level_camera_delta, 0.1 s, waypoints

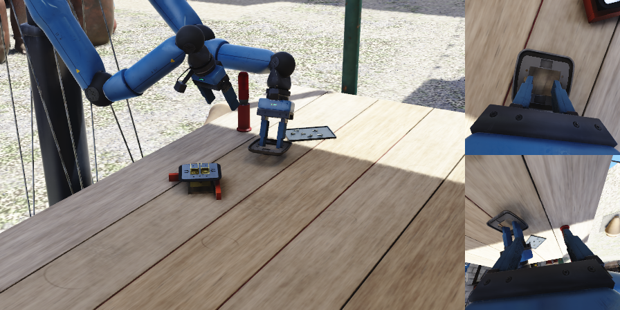R -41 575 1727, 34 87 36, -73 0 68, 82. L 95 694 1702, -15 91 -37, -93 0 38, 39. Base. Camera 740, -1 39 92, 100 2 0

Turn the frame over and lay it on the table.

R501500500502501500500 L500484500499501500509 B499500500
